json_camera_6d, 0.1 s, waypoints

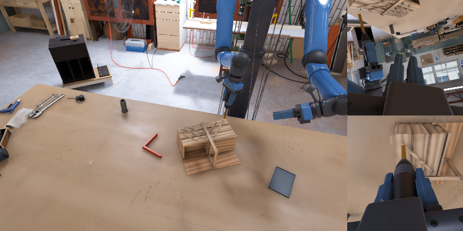R 283 -77 1091, -11 78 62, 41 60 -69, 33. L 434 1 877, -83 17 53, -49 22 -84, 10. Base. Camera 948, -1 -75 -67
{"right": {"position": [0.283, -0.077, 1.091], "rotation": [0.905, -0.182, 0.384, 0.412, 0.600, -0.686], "gripper": 0.033}, "left": {"position": [0.434, 0.001, 0.877], "rotation": [0.264, 0.959, 0.103, -0.486, 0.224, -0.845], "gripper": 0.010}, "base": [0.000, 0.000, 0.000]}

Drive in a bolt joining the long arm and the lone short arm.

{"right": {"position": [0.271, -0.073, 1.098], "rotation": [0.907, -0.195, 0.372, 0.415, 0.556, -0.720], "gripper": 0.000}, "left": {"position": [0.434, 0.001, 0.877], "rotation": [0.266, 0.959, 0.095, -0.486, 0.219, -0.846], "gripper": 0.010}, "base": [0.000, 0.000, 0.000]}
